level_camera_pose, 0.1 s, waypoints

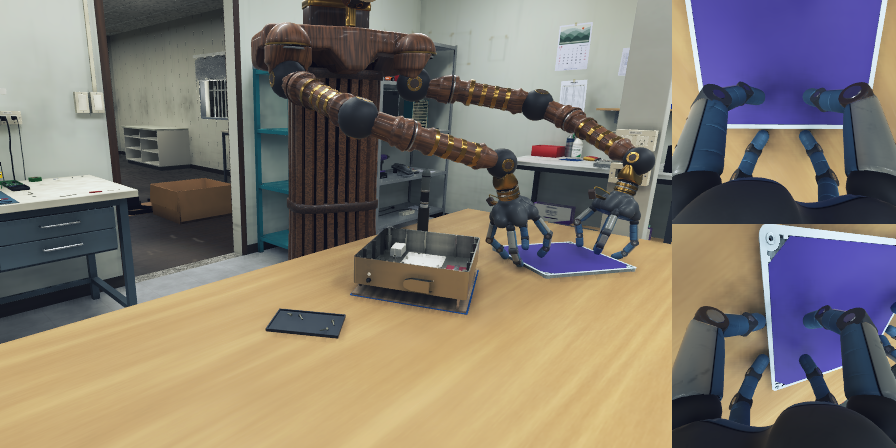R 554 408 1280, 34 94 8, 81 -25 -53, 79, tips 0 -49 178, 50 0 179, 0 50 179, -50 0 179. L 811 409 1339, -32 94 -8, -82 -24 53, 79, tips 0 50 179, 49 0 179, 0 -49 178, -49 0 179. Base. Camera 1198, 0 25 97, 100 -1 0
R639602570534594508581475447079t500500500i500500500m500500500r500500500 L703602585468594492418476553079t500500500i500500500m500500500r500500500 B500500500

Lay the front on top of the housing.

R641602571535594508581474447080t500498501i500500501m500500501 L700603584467594492419476553079
